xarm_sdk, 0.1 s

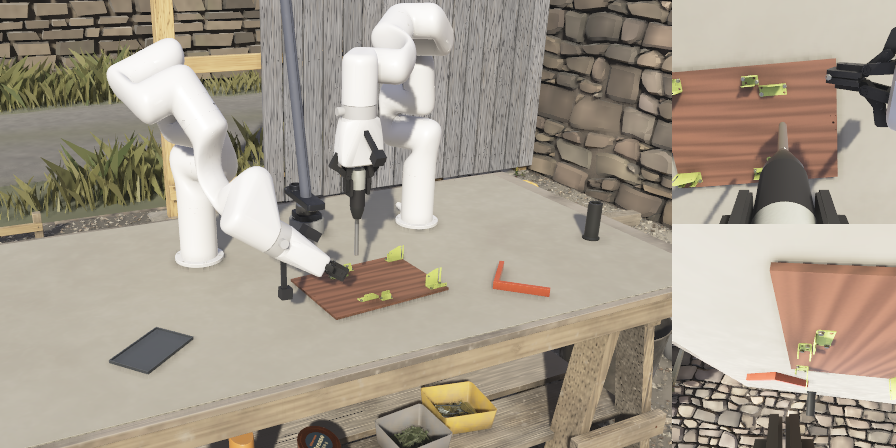R 491 -139 111, 6 82 -57, -99 0 -11, 1. L 428 -60 279, 0 0 -100, 0 -100 0, 34. Camera 1772 -748 765, -84 40 -36, 43 90 1
right.set_servo_cartesian([491.5, -139.1, 111.3, -168.8, 54.4, -80.6])
right.set_gripper_position(14)
left.set_servo_cartesian([428.5, -59.8, 279.5, 179.8, -0.1, -0.2])
left.set_gripper_position(327)

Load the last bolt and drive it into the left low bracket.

right.set_servo_cartesian([474.4, -117.8, 94.7, -178.8, 54.6, -89.4])
right.set_gripper_position(0)
left.set_servo_cartesian([428.4, -59.9, 280.4, 179.8, -0.1, -0.2])
left.set_gripper_position(190)
